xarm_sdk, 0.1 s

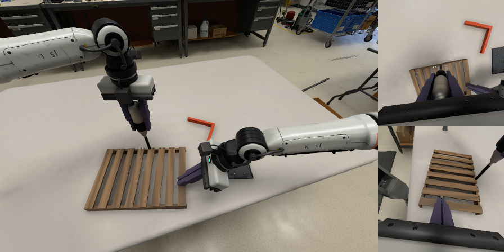R 346 28 47, -2 62 -78, 100 5 1, 2. L 479 165 163, -3 -2 -100, 0 -100 2, 36. Base. Head 1 48. Camera 148 1 533, 67 2 -74, 2 -100 0
right.set_servo_cartesian([346.3, 28.3, 47.0, 179.5, -38.7, 93.0])
right.set_gripper_position(12)
left.set_servo_cartesian([479.1, 164.9, 163.0, 179.0, 2.0, 0.1])
left.set_gripper_position(239)
base.move(0.0, 0.0, 0.0)
head.move(1.3, 48.0)

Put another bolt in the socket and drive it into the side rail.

right.set_servo_cartesian([346.3, 27.3, 37.3, 179.8, -37.8, 92.8])
right.set_gripper_position(3)
left.set_servo_cartesian([479.0, 172.7, 163.4, 175.2, 2.4, -0.1])
left.set_gripper_position(173)
base.move(0.0, 0.2, 0.0)
